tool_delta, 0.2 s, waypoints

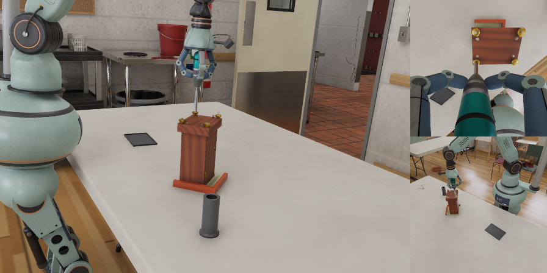R -14 187 1187, -3 100 -2, -76 -4 -65, 28, tips 0 -26 132, 18 7 131, -19 8 130. Base. Camera 494, 2 29 96, 100 -6 0

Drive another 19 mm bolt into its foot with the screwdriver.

R500501504500500500485t500512494i491496495m514489490
